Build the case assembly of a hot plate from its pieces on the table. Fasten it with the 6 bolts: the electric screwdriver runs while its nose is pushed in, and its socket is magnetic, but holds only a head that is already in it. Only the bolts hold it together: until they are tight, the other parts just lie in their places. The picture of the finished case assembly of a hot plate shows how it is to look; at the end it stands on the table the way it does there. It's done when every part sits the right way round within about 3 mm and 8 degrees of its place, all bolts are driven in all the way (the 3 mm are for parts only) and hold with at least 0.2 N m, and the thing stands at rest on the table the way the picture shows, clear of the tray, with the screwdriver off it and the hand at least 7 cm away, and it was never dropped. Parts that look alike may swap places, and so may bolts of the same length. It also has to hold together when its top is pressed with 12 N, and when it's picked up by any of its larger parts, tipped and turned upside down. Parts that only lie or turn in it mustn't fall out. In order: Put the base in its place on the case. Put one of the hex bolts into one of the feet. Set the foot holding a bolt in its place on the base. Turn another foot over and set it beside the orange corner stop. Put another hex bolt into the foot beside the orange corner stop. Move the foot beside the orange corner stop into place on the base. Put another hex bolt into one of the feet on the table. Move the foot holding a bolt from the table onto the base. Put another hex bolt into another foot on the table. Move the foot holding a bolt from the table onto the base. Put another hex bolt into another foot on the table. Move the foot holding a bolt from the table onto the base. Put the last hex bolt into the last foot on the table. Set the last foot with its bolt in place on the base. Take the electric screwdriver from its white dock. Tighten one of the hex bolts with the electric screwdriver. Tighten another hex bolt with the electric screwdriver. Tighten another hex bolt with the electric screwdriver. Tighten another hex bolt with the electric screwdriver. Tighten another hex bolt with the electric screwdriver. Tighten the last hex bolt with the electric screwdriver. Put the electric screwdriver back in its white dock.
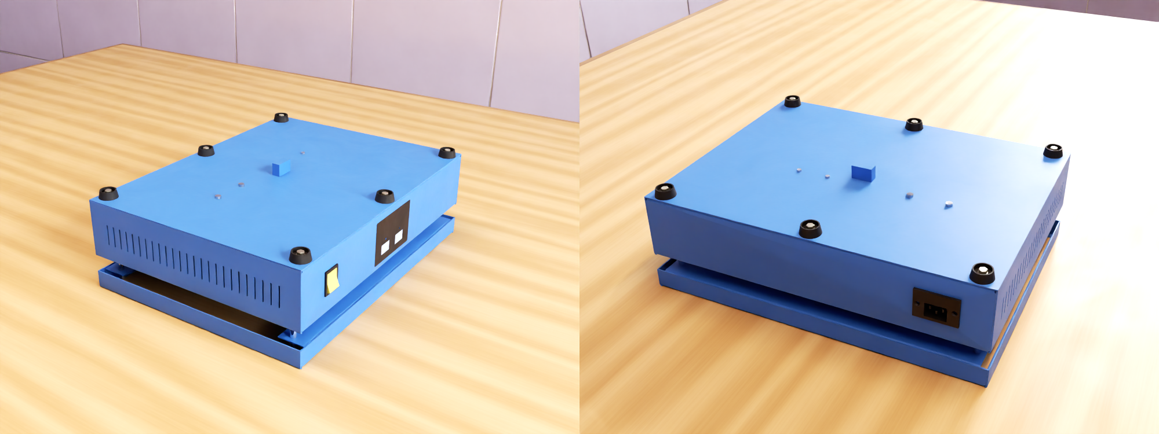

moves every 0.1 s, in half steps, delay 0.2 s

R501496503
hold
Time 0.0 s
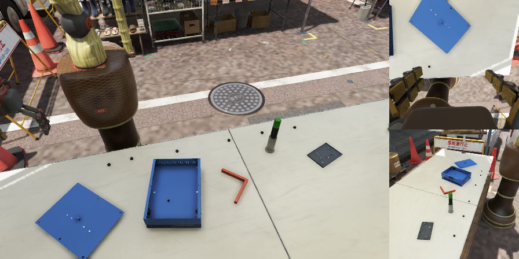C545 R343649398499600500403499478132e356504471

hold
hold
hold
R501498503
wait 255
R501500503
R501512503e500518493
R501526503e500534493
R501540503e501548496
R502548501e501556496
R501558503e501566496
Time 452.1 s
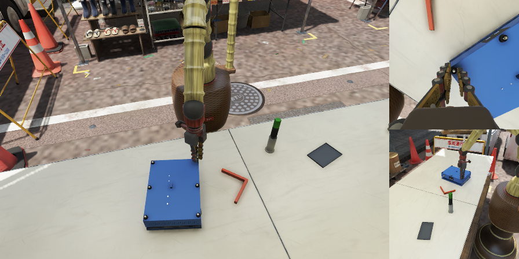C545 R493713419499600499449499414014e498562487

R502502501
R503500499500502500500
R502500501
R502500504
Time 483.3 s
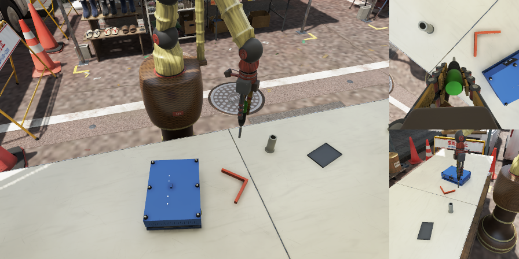C545 R544668442499600499449499414030e494529504

hold
hold
hold
hold
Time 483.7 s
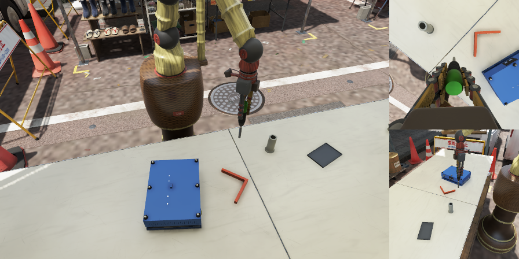C545 R544668442499600499449499414030e494529504

hold
hold
hold
hold
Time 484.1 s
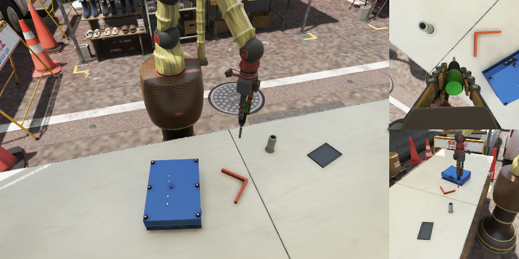C545 R544668442499600499449499414030e494529504

hold
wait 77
R496492502
R496484502
R489476498
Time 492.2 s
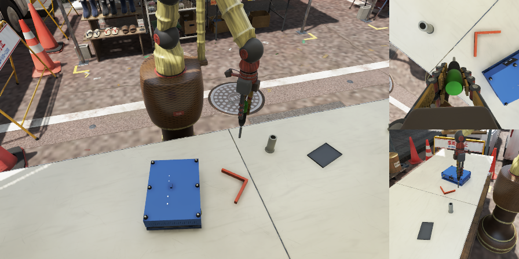C545 R544668442499600499449499414030e494529504

R472476491
R450484480
R426500466
R411512456
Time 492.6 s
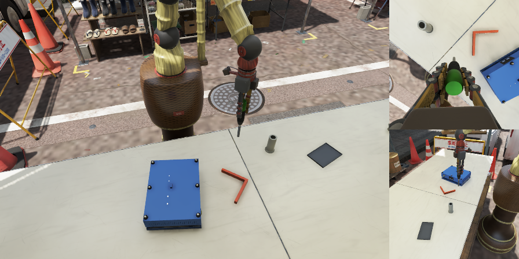C545 R540664440499600499449499414030e490527505

R408518451
R409516449
R409516452
R409516456
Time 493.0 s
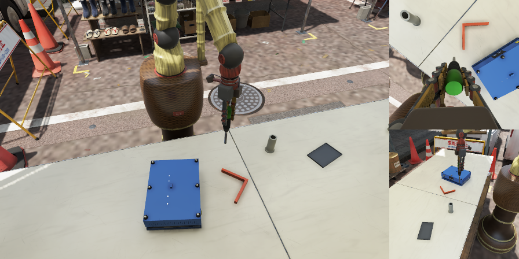C545 R522668430500600500449500414030e484528500

R410514458
R415514458
R427514462
R443514470
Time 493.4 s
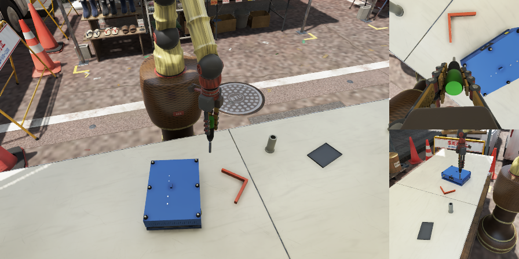C545 R504672421500600499449499414030e478530494

R464512482
R480508494
hold
hold
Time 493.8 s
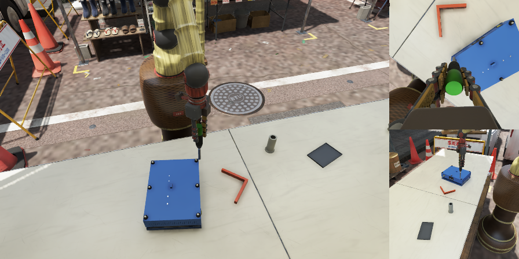C545 R496676417499600499449499414030e476532490

hold
R497496501
hold
hold
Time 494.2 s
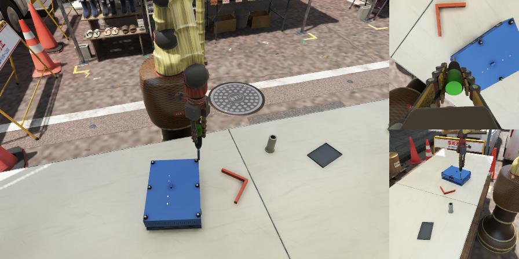C545 R496676417499600499449498414030e476532490

hold
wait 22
R496494502499500497500
R492494504498500496500
R483496507497500493500
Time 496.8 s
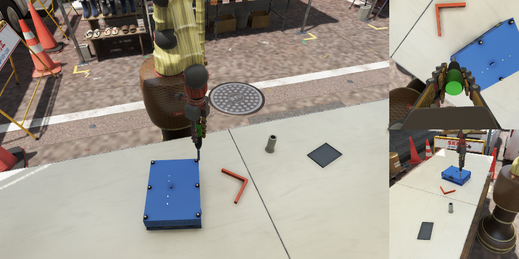C545 R496676417499600499449499414030e476532490

R468496514496500488500
R459498518494500481500
R455502520493500478500
R459504518495500482500
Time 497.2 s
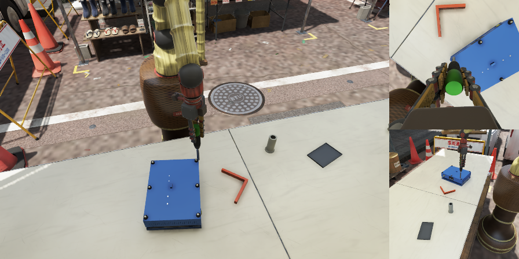C545 R492676418505600497449500414030e470530493

R474506513498500489500
R488504506
R498504506
R499502504
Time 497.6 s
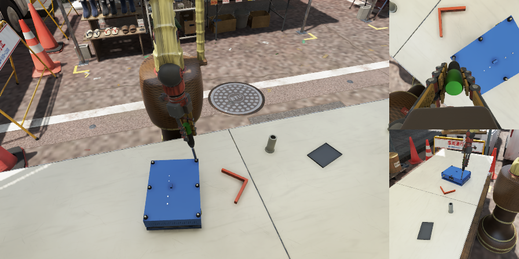C545 R485678421517598493449503414030e466530494

R499500504498500499500
R498498503
hold
R499496502
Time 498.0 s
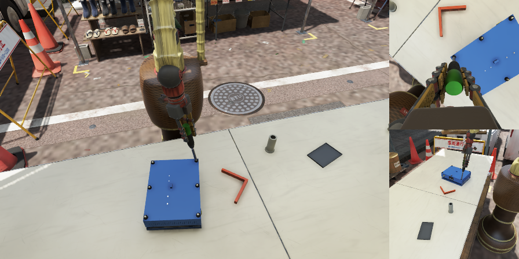C545 R486679422517598493449503414030e466530494

hold
hold
hold
hold
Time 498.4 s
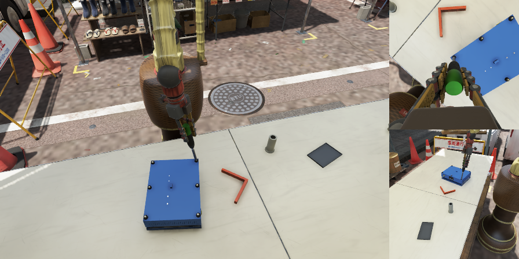C545 R486679422517598493449503414030e466530494

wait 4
R499498502
R499504502
R501508503
R501510503
hold
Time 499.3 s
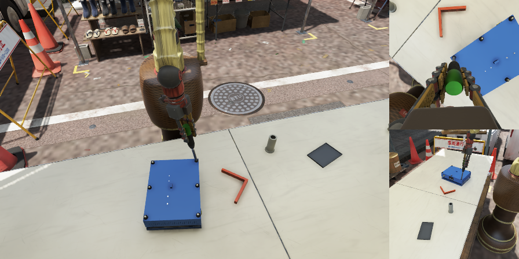C545 R486680421517598493449502414030e466530493

hold
R500504500
R502506501
R501506503
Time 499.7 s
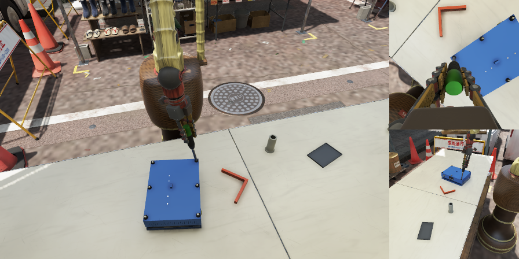C545 R486681422517598493449502414030e466531493

R501506503
hold
hold
hold
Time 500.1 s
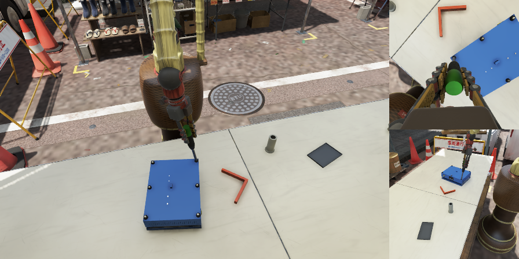C545 R486681421517598493449502414030e466531492

hold
hold
hold
hold
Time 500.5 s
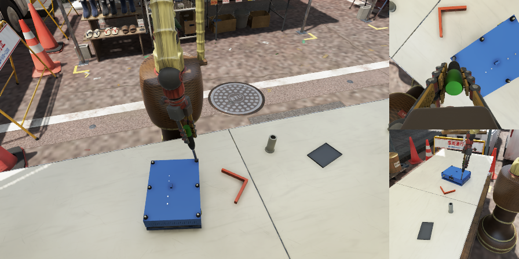C545 R486681421517598493449503414030e466531492

R502506501501500503500
R511504498503500509500
R519504496506500516500
R523504494506500519500
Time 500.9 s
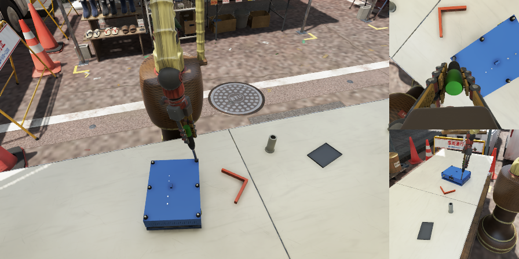C545 R487681421516598493449502414030e467531492

R522506496504500515500
R517508497504500512500
R513508499502502508500
hold
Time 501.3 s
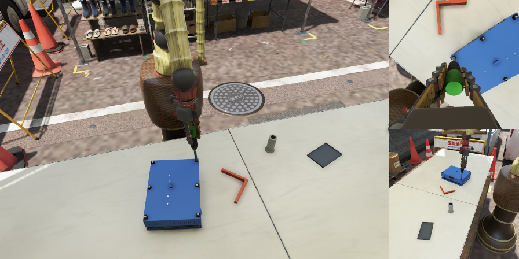C545 R491680419503600498449500414030e474533489

hold
R498506503499500497500
hold
R499508502
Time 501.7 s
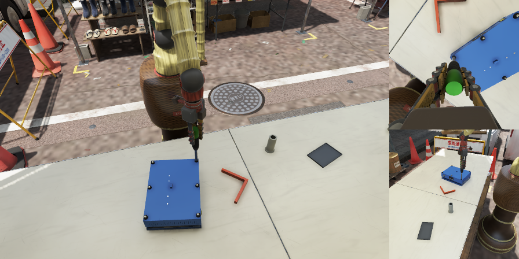C545 R493680419499600499449499414030e475533488

hold
hold
hold
R498508503
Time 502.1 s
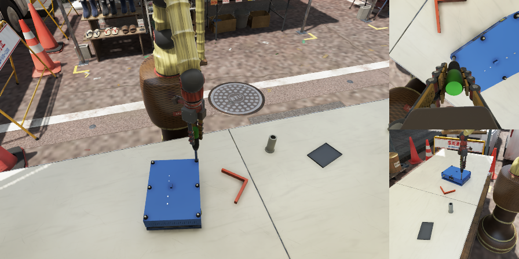C545 R493681419499600500449499414030e475533488

hold
hold
hold
R499508504
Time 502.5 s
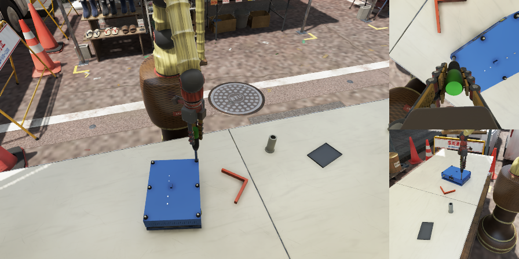C545 R493681419499600500449499414030e475534488

hold
hold
R498508503
hold
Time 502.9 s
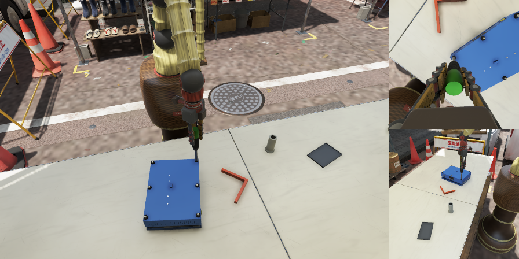C545 R493681419499600499449499414030e475534488

hold
hold
hold
hold
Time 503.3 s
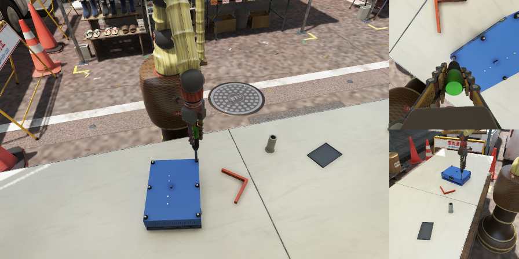C545 R493681419499600500449499414030e475534488

R498508503
hold
hold
hold
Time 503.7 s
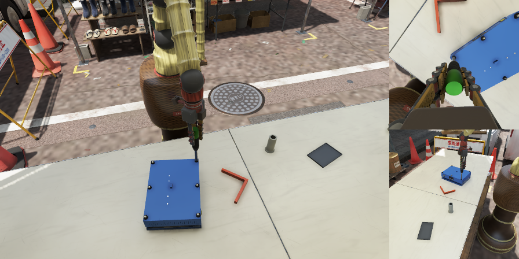C545 R493681419499600500449499414030e475534488

hold
hold
R498508503
hold
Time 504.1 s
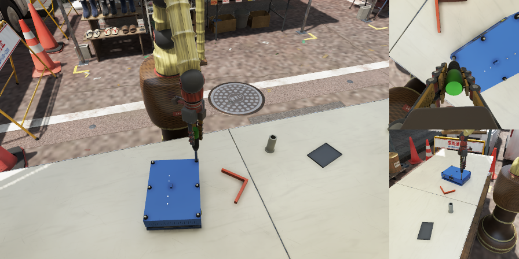C545 R493681419499600500449499414030e475534488

hold
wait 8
Re498522506
hold
hold
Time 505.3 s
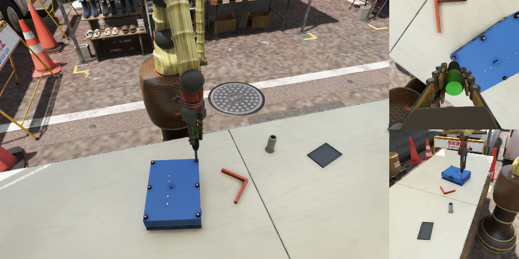C545 R493681419499600500449499414030e475534487

R499502504
R499492502
R492474502
R479456502
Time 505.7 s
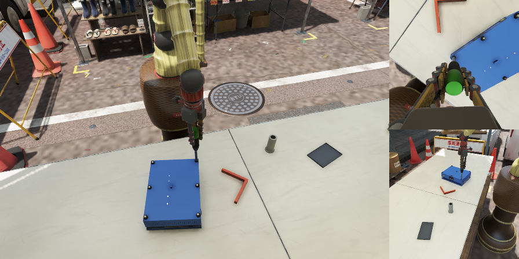C545 R493680419499600500449499414030e474535490

R450452499
R417466496
R392488494
R385496491
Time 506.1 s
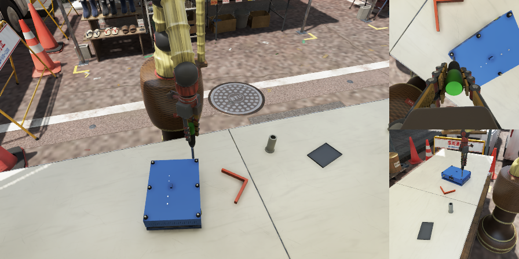C545 R487674419500600499449499414030e471532494

R384498493
R385496498
R391494500
R403496499
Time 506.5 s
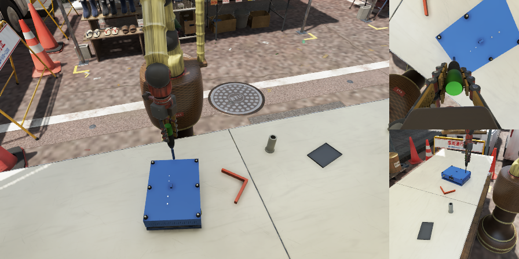C545 R461674417501600499449500414030e460531494

R428502499
R455506498
R480506498
hold
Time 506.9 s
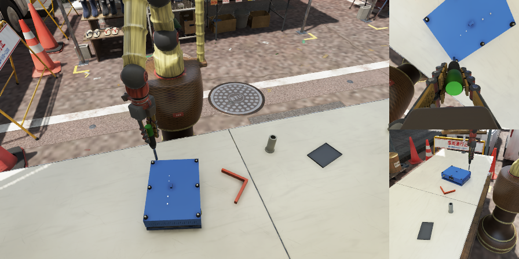C545 R446674417501600499449500414030e454532494

hold
hold
hold
hold
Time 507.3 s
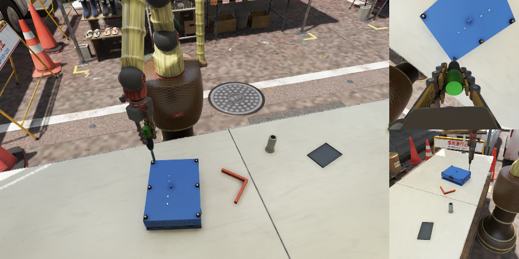C545 R445675417500600499449499414030e453532493

hold
hold
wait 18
R500496500502500501500
R499498494504500501500
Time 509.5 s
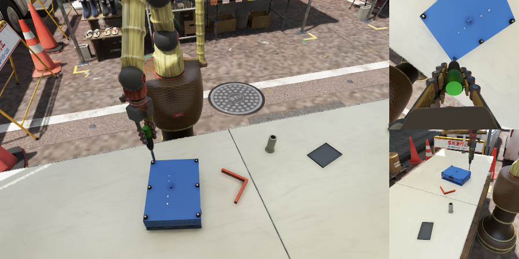C545 R445675417500600499449499414030e453532493

R500500486511500502500
R498502479517500504500
R497504476521500505500
R496506478521500505500
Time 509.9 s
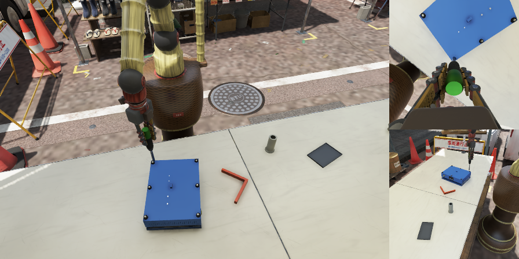C545 R444676415499600504449503414030e453534490

R497506483515500503500
R497506493508500503500
R499502502
R501500506
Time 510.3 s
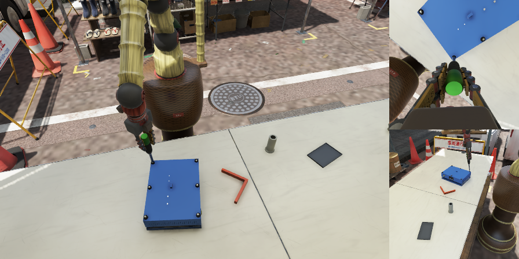C545 R444678410496598518448513415030e453541478

R502498504
R502500501
hold
hold
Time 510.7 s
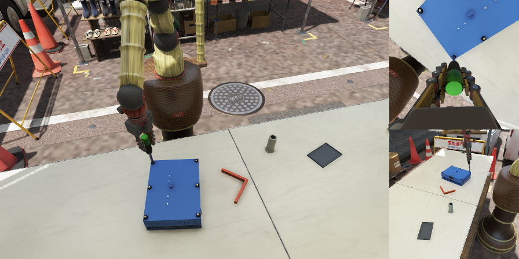C545 R444679410496598518448513415030e454542478

hold
hold
hold
hold
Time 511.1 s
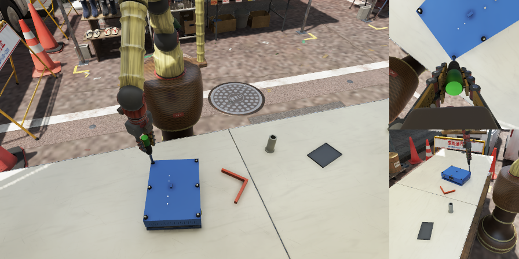C545 R444679410496598518448513415030e454542477

hold
hold
hold
hold
hold
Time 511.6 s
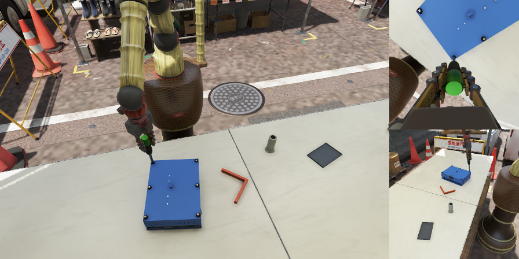C545 R444679410496598518448513415030e454542477

R499500504
R499506504
R501510506
R501512506
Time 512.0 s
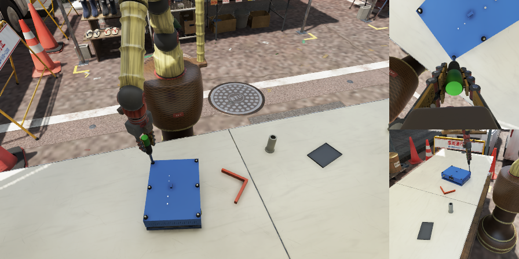C545 R444679410496598518448513415030e454542477

hold
R499508504
R499506504
R499508504
